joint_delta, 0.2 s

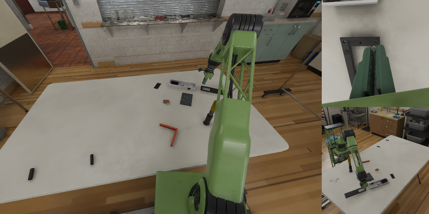R joints 13 54 82 9 50 -108, 962 -171 40, -5 14 -99, 100 -3 -6, 6. Torso joints 587. Base. Head 2 48. Camera 19 197 747, 67 2 -74, 3 -100 0

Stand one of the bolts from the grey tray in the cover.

R500505503503489499494 B500500500
